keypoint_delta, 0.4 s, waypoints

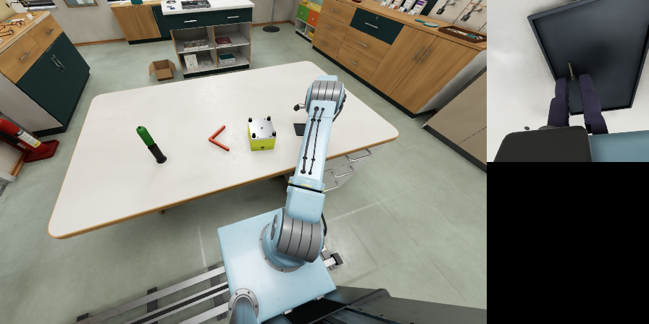R 372 625 719, -2 100 0, -3 0 -100, 13. Base. Camera 1408, 0 81 58, 100 0 0

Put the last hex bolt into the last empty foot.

R500503496496499500502499500
